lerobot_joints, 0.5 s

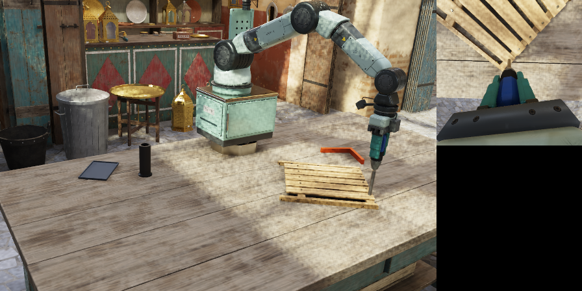R joints -10 57 4 67 -4 55 2, 602 98 168, 0 0 -100, -21 98 0, 32. Camera 1391 -1048 645, -77 54 -35, 56 83 4
{"j1.pos": -10.0, "j2.pos": 57.5, "j3.pos": 3.8, "j4.pos": 67.3, "j5.pos": -3.8, "j6.pos": 55.4, "j7.pos": 1.9, "grip.pos": 34}

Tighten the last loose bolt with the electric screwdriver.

{"j1.pos": -10.1, "j2.pos": 58.1, "j3.pos": 3.7, "j4.pos": 67.3, "j5.pos": -3.9, "j6.pos": 54.9, "j7.pos": 2.0, "grip.pos": 24}
